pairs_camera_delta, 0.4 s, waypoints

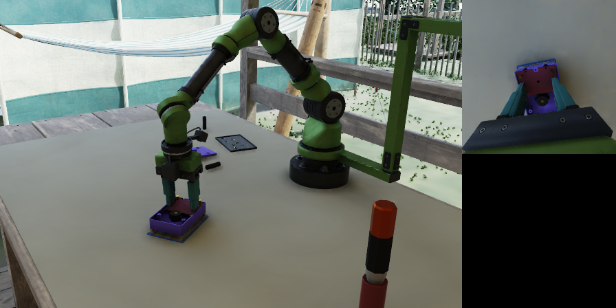R -113 109 1110, 5 90 43, 92 13 -37, 52. Camera 548, 1 -94 -35

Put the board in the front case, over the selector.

position x=+0 y=+4 z=+1 rotation rx=-3.4 ry=-0.9 rz=+1.7 grip=-10
